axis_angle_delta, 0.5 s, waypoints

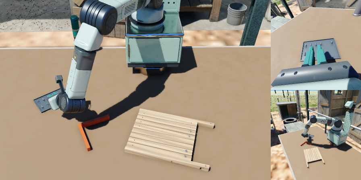R 289 -442 48, -67 -56 -49, -64 77 0, 13. Camera 1209 -91 915, -74 0 -67, 1 100 0

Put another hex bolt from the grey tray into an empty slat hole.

position: -3.6 -3.3 -2.8; rotation: 0.00 0.01 -1.00 2.8
